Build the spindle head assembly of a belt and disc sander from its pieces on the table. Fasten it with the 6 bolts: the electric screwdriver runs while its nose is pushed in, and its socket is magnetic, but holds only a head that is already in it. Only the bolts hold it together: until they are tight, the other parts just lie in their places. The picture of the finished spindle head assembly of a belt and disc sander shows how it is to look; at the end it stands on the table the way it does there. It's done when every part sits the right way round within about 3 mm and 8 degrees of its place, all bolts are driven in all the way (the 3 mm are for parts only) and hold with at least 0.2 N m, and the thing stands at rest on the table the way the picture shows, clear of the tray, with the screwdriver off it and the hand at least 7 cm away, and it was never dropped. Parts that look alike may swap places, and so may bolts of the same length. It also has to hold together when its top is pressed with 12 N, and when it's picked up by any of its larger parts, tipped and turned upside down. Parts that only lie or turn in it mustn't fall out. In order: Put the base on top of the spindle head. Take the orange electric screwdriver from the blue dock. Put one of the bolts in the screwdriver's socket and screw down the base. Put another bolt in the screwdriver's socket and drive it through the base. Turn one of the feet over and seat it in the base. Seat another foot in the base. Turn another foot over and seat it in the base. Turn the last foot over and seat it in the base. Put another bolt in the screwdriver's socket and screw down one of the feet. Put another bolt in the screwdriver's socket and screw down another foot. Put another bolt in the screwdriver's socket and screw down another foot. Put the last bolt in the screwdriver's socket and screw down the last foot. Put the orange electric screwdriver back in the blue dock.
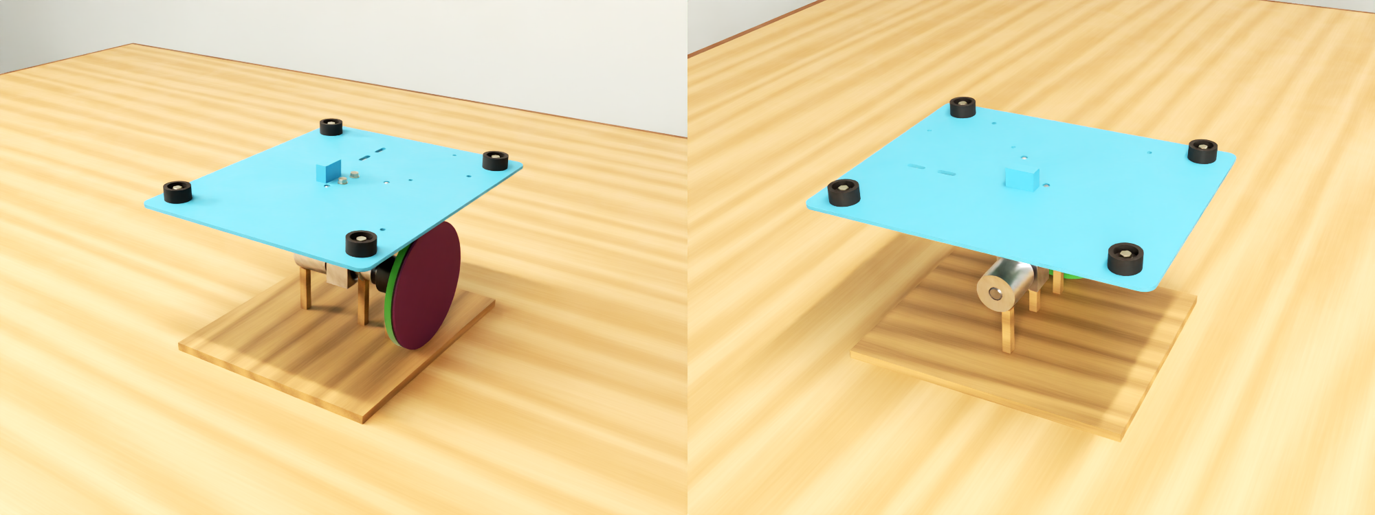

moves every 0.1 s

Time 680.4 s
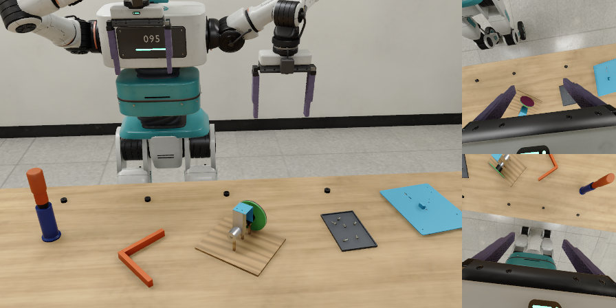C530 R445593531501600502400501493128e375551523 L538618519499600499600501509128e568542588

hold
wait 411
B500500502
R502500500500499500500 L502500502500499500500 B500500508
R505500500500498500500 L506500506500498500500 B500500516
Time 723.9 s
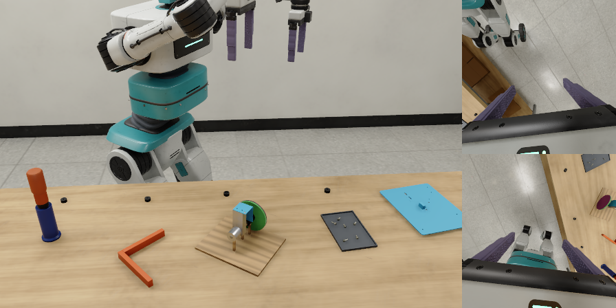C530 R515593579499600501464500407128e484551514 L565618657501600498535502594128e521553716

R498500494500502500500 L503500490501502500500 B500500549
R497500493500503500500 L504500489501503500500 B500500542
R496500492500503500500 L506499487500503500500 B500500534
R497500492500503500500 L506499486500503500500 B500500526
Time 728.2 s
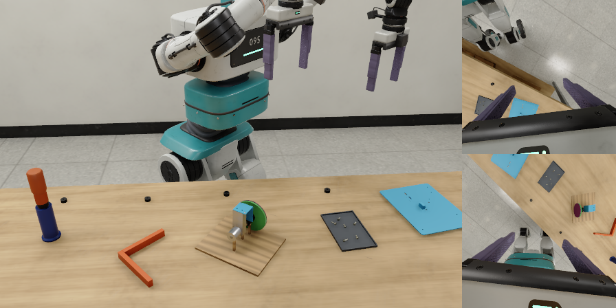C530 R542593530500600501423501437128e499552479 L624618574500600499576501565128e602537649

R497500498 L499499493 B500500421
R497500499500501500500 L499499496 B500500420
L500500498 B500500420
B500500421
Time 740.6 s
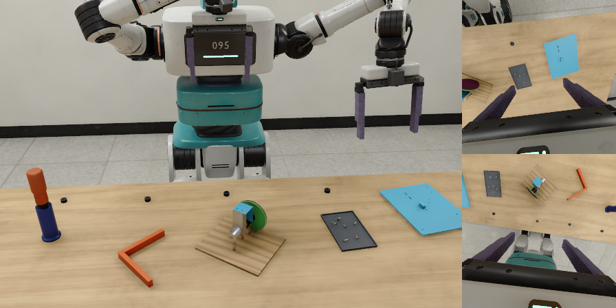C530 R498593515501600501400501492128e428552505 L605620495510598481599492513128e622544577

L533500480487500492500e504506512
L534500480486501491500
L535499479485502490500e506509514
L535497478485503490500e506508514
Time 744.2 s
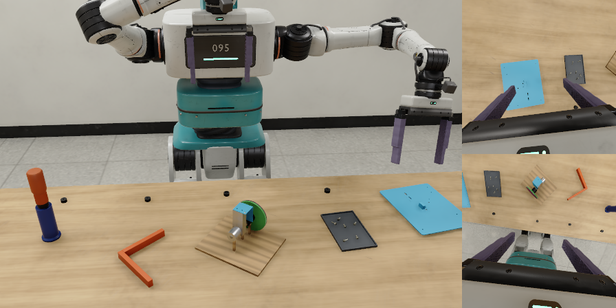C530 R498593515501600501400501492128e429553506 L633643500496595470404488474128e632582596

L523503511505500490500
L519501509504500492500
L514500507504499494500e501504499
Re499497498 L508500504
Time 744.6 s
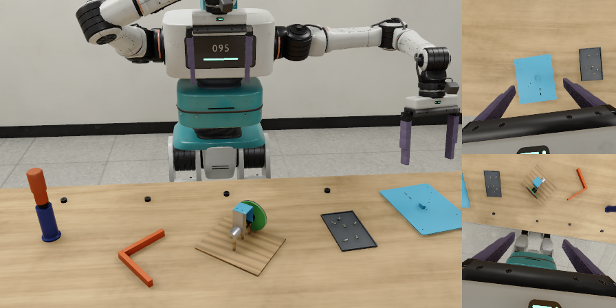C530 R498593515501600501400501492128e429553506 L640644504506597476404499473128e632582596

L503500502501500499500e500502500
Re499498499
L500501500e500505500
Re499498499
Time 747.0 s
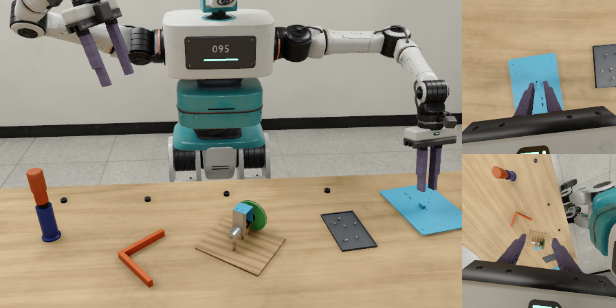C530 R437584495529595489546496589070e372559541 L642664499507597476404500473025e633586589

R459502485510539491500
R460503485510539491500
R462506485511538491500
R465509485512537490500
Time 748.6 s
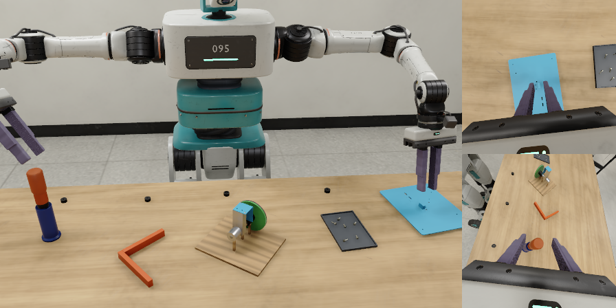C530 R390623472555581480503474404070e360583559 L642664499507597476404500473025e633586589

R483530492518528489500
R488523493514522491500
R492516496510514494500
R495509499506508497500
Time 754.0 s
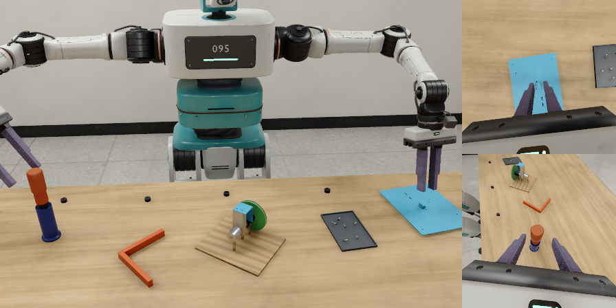C530 R384634468559578478465500406070e360584557 L642664499507597476404500473025e633586589

R502502500 L500503500
R505506500 L501508499
R508512499 L501515498
R513518497 L501523498
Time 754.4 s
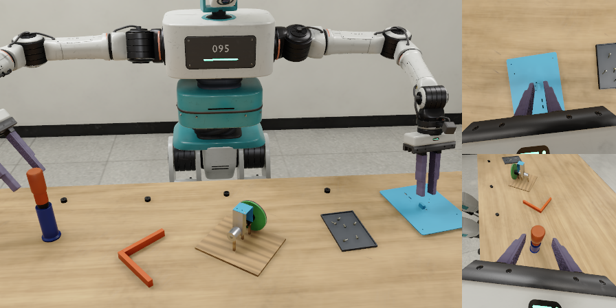C530 R386638468559578478465500406070e360584558 L642669498507597476404500473025e633587588

R516522495 L502525498
R516521495 L502521499
R514518496 L502515500
R510514498 L500511500
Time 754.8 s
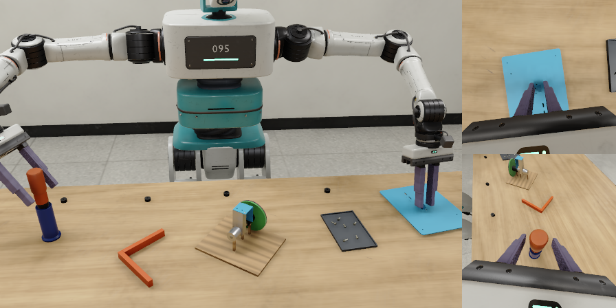C530 R393647466559578479466500406070e360585556 L643677498507597476404500473025e633589586

R506509499 L499508500
hold
hold
R500500500500500500460 L500500500500500500475
R500500500500500500460
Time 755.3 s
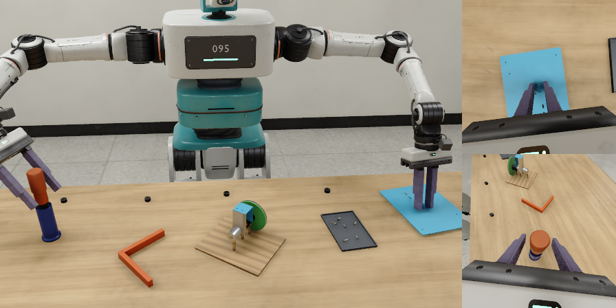C530 R394649466559578478465500406070e360585556 L643679498507597476404500473025e633589585

R500500500500500500460
hold
R499500500500500500460
R499500500500500500460
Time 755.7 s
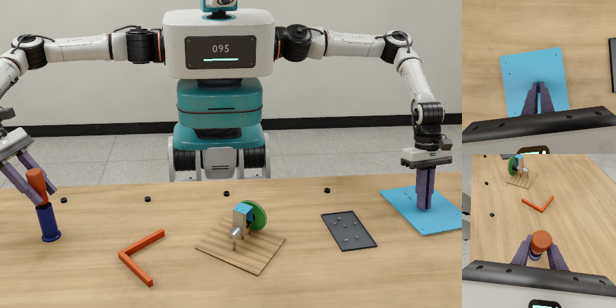C530 R394649466559578479466500406038e360585556 L643679498507597476404500473008e633589585

R499500499500500500490
R499500499500500500490
R499500499500500500490
hold
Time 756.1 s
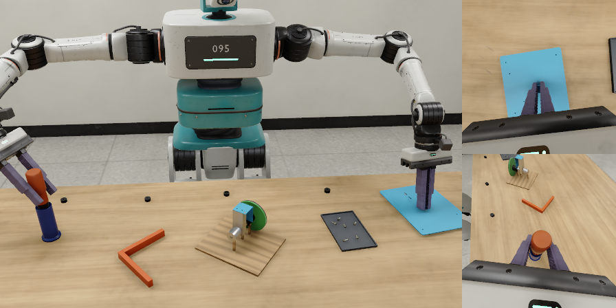C530 R394649466560578479466501406038e361585555 L643679498507597476404500473008e633589585

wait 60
R499498499 L500497500
R499493499 L500491500
R499483499 L498482499
R499472500499500500500 L496472498
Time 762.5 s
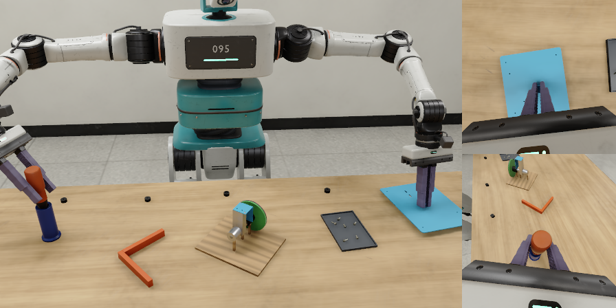C530 R394645465559578479465501406038e360585556 L643676498506597477404500473008e633589586

R499467500 L488469497500499499500
R499466500 L475474494500496499500
R500466500 L463482490500493500500
R500465501 L456486486500493501500
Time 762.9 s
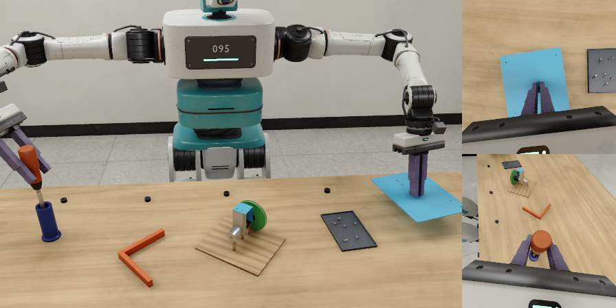C530 R394631465559578478465500406038e360584557 L632665495509597477406501467008e633589585

R502463502 L454488484500493501500
R506463503500499500500 L453490485500492500500
R511465506500497500500 L452490486500492500500
R518465510500495500500 L450489486500493501500e492509464
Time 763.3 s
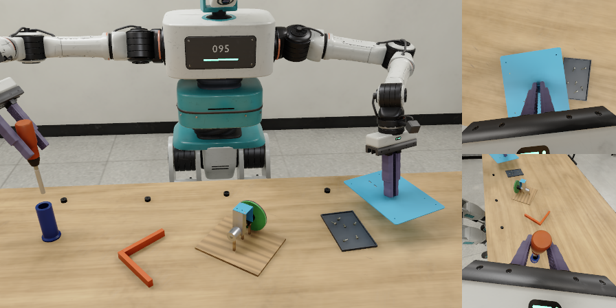C530 R396615467559578479467500406038e361581556 L611661489511597479411501455008e632594572

R524464512500493500500 L449488486500493501500
R528462514500493499500e503488495 L449488485500492500500
R527463514500493499500 L450489485500492500500
R522466512500494500500 L451489485500493500500e478506456
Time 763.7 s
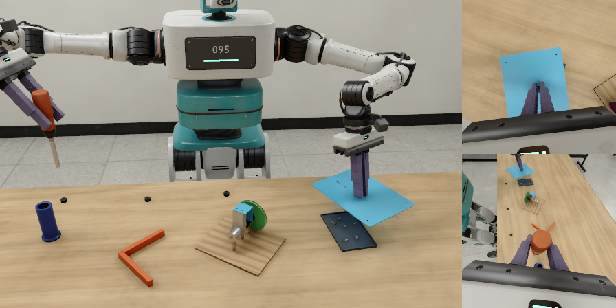C530 R408598473561578485477500403038e362577554 L589657482514597481417501444008e625599553

R517474510500495499500 L451489486500493500500
R511483506500497499500 L451490488500492500500
R505490503500498499500 L452489488500493500500
R501495502 L454489487499493500500
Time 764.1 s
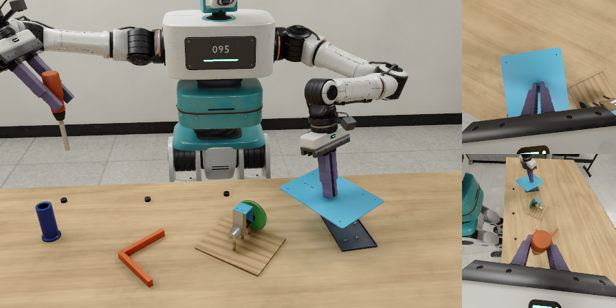C530 R413590476562578489482501402038e363574552 L567653476516597483424501435008e612600534

L453489486499493501500e464492466
L452489485500493500500e463480467
L452489485500492500500e459476468
L451489486499492500500e457479472
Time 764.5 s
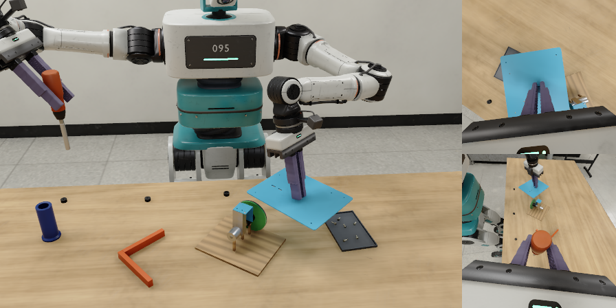C530 R413590476562577489482501402038e363574552 L546649469518597486433501426008e595594519

R500498500e500501499 L451488486499493500500e454479477
L452489486499493500500
L453490486499492500500
L457493488499493500500
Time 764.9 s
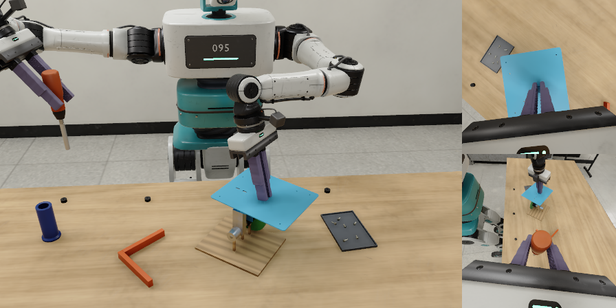C530 R413590476562577489482501402038e363574552 L524645463520597488443501418008e573588510

L465496490499495500500
L476505494499497500500
L486511497499498500500
L494513500
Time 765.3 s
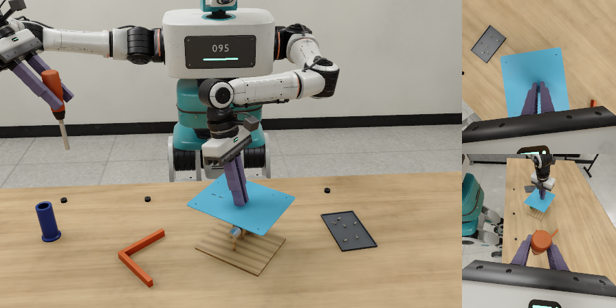C530 R413590476562577489482501402038e363574552 L512647460521597488448500414008e560588508

L499510501
hold
hold
L500498501
hold
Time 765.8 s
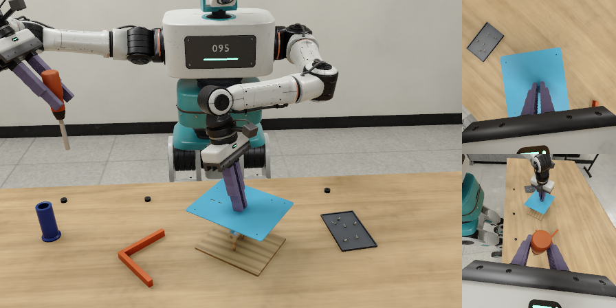C530 R413590476562577489482501402038e363574552 L512650460521597487448500414008e560590508

L500498501501499499500
hold
L500498500500500500500
hold
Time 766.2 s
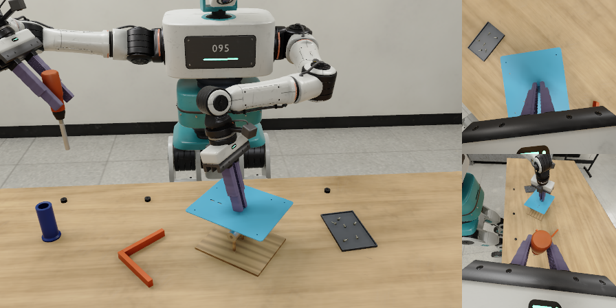C530 R413590476562577489482501402038e363574552 L512650460522597488449501414008e559590508

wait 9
L500498501
L501499501
L501500501
L501501501501500499500
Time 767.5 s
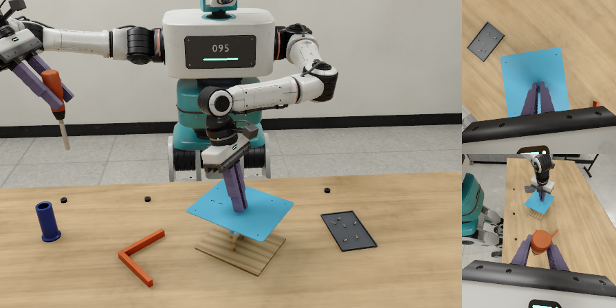C530 R413590476562577489482501402038e363574552 L512651460521597488449501414008e560590508

L501501501
L501501501
L500501501
L500502501
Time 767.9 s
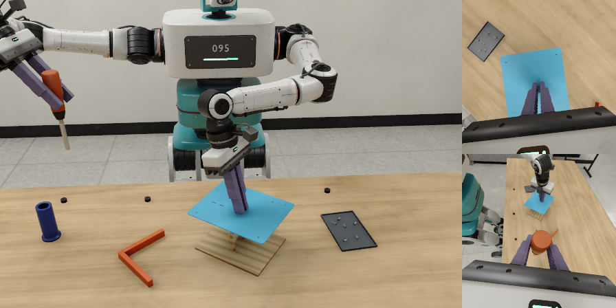C530 R413590476562577489482501402038e363574552 L513652460522597489449502414008e559591508

L500501501
L500501501
hold
hold
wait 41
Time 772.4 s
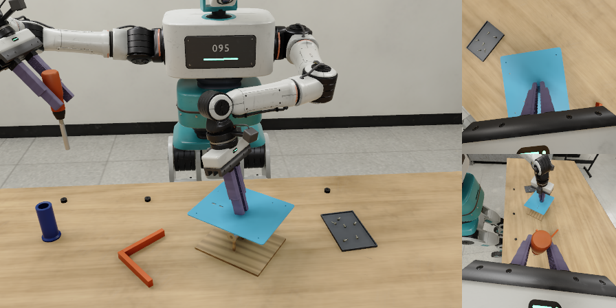C530 R413590476562577489482501402038e363574552 L513653460522597488449501414008e560591508

hold
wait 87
L500503501500500500518
hold
hold
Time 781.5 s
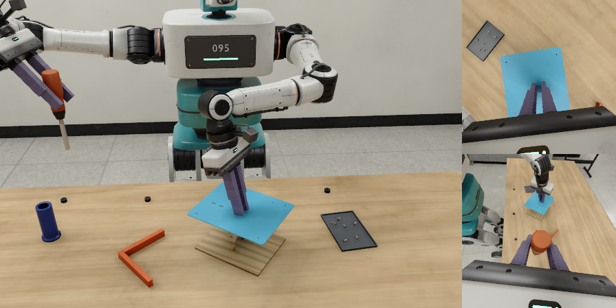C530 R413590476562577489482501402037e363574552 L512653460522597488449501414024e560591508

hold
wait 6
L500500499
L500495499
L501487498
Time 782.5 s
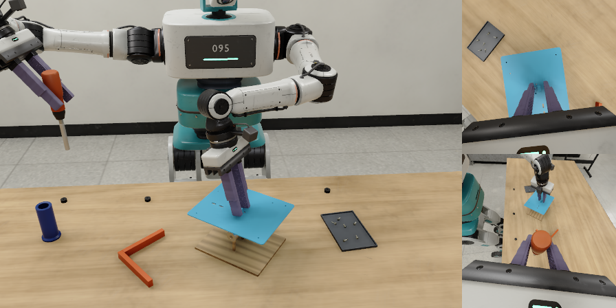C530 R413590476562577489482501402037e363574552 L512651460522597488449501414026e559591508

L503477499
L509474501501504500483
L522482502505516500500
L536493504508526500500
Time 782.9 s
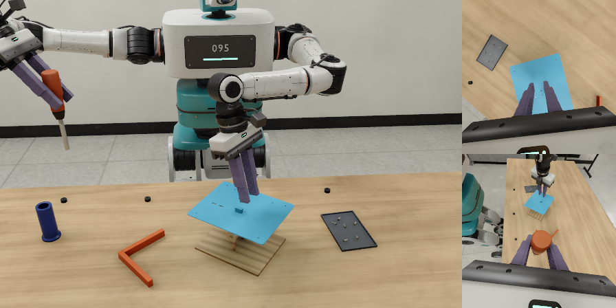C530 R413590476563577489482501402037e363574552 L520643460520597490435505424025e565586509

L545499505508532501500
L549503506509534501500
L550506506509534500500
L549509505508535500500
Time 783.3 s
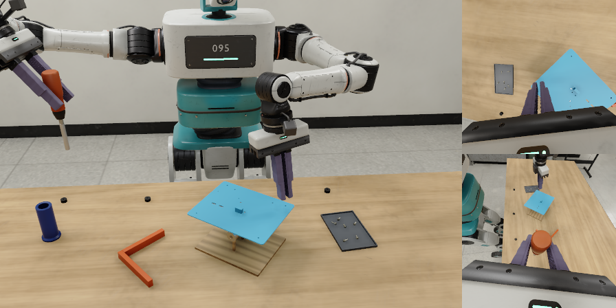C530 R413590476563577489482501402037e363574552 L542644462514599493406511468007e586587514

L548513505508536501500
L546518505507536502500
L545523504506536502500
L543527505505536502500
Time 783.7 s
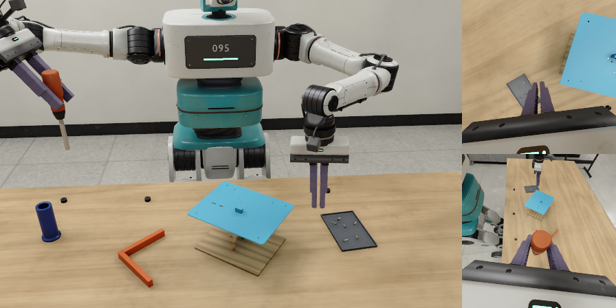C530 R413590476563577489482501402037e363574552 L562653463508600497403509523007e602590524

L541530504505535502500
L538530504504534502500
L535527504503531503500
L531522504502526503500
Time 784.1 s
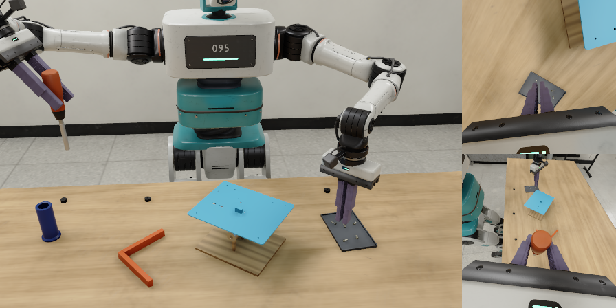C530 R413590476562577489482501402037e363574552 L578666465503600499426502567007e611595532

L521514503501519502500
L511508502501511501500
L505503501
L501501500500501499500
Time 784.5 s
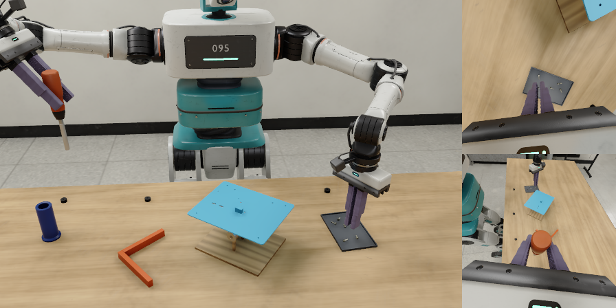C530 R413590476562577489482501402037e363574552 L583669465501600500436500577007e613596535

hold
L500499500500500500500
L500499500
L500500500
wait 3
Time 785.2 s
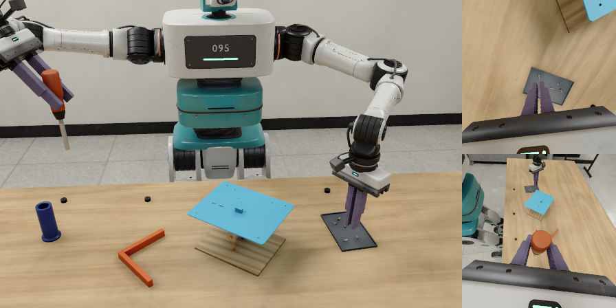C530 R413590476562577489482501402037e363574552 L583669465502600500436501577007e613596534

hold
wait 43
L500504500500501500500
L499511500500502500500
L498518499500503500500
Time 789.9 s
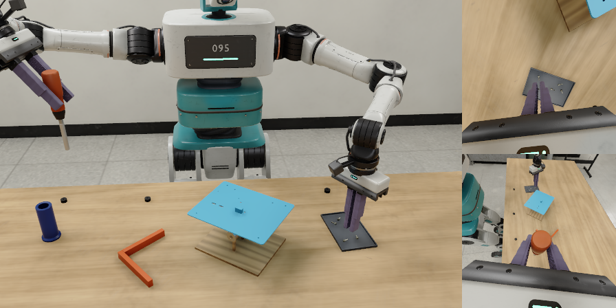C530 R413590476562577489482501402037e363574552 L582672465502600500438501578007e613597534

L499522498500504500500
L500519498
L500512499499501500500
L500509500
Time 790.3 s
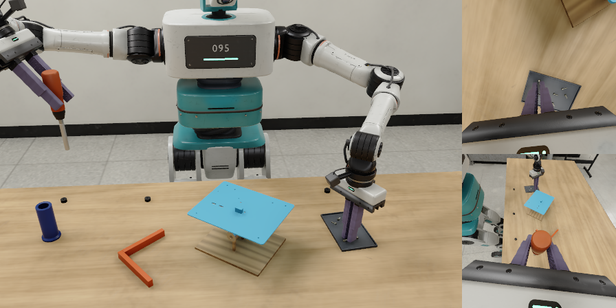C530 R413590476562577489482501402037e363574552 L582680465502600500440501580007e611601534

L500508500
L500505500
L500502501500500500493
hold
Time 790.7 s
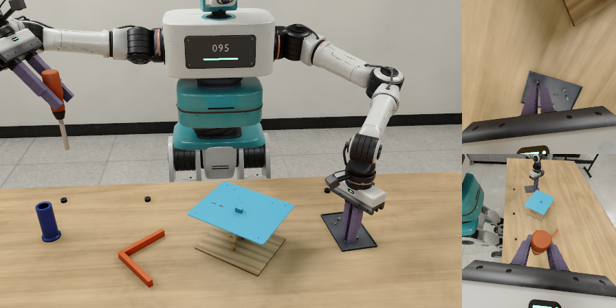C530 R413590476562577489482501402037e363574552 L582681465502600500440501580004e611601534

hold
hold
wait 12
R501499500
R507500501500499501500 L501497500
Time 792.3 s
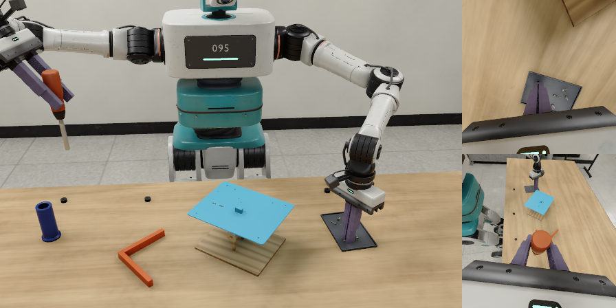C530 R414590476562577489482501402037e363574552 L582681465502600500440501580002e611601534

R516501502500498501500 L501491500
R525501503500497500500 L497481503500502505500
R533501504500496500500 L493474508499505511500
R541502507500496500500 L486470518497509521500
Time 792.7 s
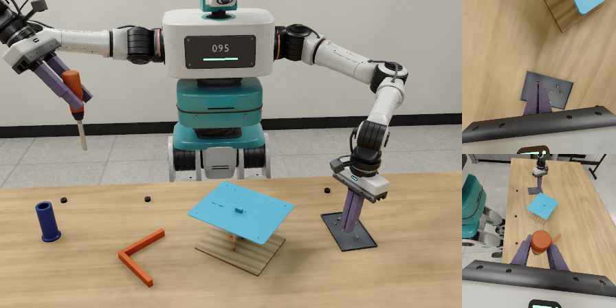C530 R426591478562578492487500401037e363573550 L579672467490599498445496583002e615599537

R547503509500495500500 L478468528495513531500
R551503508500494500500 L477465531493515537500
R553502506500494500500e510487483 L478463531490516539500
R552501506500494500500 L478462531487514539500
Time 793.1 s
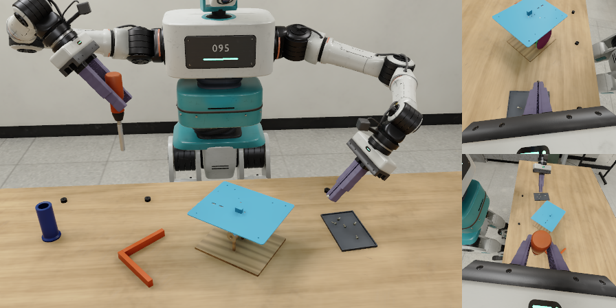C530 R449593481562579498496500400037e366570544 L570657481439579494472485595002e626599556

R551499508500494500500 L477460531486512539500
R550499508500494500500 L476461527485511538500
R549500506500494500500 L475465522484508535500
R550501506500494499500e522485477 L473474515489504523500
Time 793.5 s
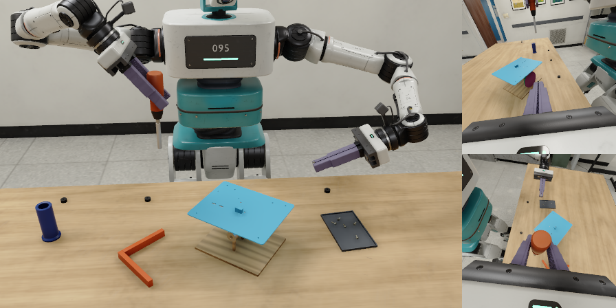C530 R469593485561579503505501400037e374564534 L560642491409540492489496599002e630601571

R552500507500494499500 L470484508496502509500e501499502
R553500507499495500500 L472492503
R553501505499495500500 L481496500500500501500
R553501505500494499500 L490499501
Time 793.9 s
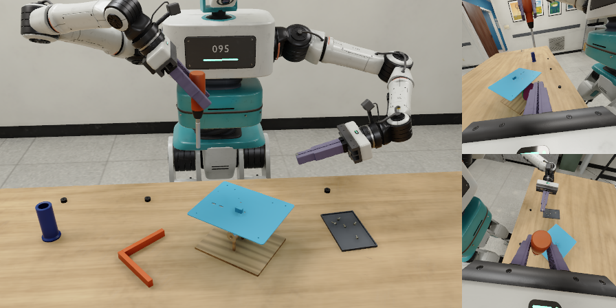C530 R496594488561579510515501401037e387558522 L549637493406532492491499600002e630601570

R553500505500494499500
R553500505500494499500
R552499506500495499500
R552500506500495499500
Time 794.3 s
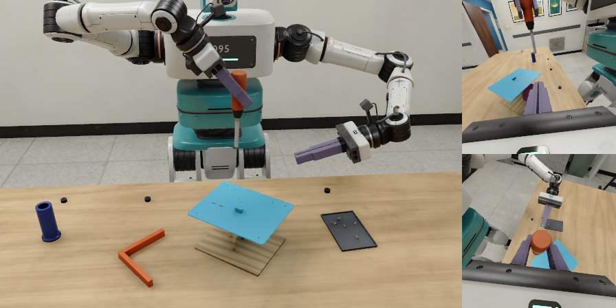C530 R517594491560579515523501403037e405554512 L548637493406532492491499600002e630601570

R551500506499494499500 L500500500
R550501506499494499500
R550502506500495498500
R546501506500497498500 L500500500
